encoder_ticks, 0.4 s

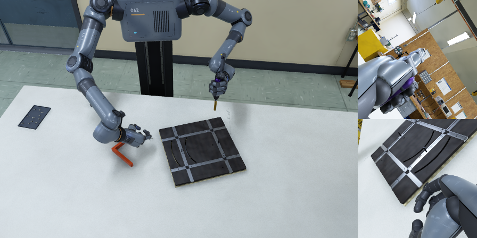R joints 47 31 -45 65 101 -88 5, 510 -63 72, -85 23 -48, 47 73 -49, 3, tips 17 33 108, 25 60 109, 6 44 74, -13 40 67. L joints -28 59 -13 134 59 26 73, 465 218 282, 41 -88 23, -88 -45 -15, 0, tips 68 -95 79, 25 -47 84, 6 -39 75, -13 -40 74. Torso joints 657. Base. Camera 1411 42 1087, -69 5 -73, 7 100 0
2587,2396,1533,2790,3202,1052,2108,3,17,33,108,25,60,109,6,44,74,-13,40,67,1725,2723,1898,3568,2720,2344,2883,0,68,-95,79,25,-47,84,6,-39,75,-13,-40,74,657,0,0,2048

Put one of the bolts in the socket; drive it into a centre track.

2645,2370,1462,2818,3128,1046,1911,3,17,32,108,25,60,109,6,44,74,-13,40,66,1721,2723,1906,3574,2723,2336,2881,0,67,-95,79,25,-47,82,6,-40,72,-13,-40,71,654,0,0,2048
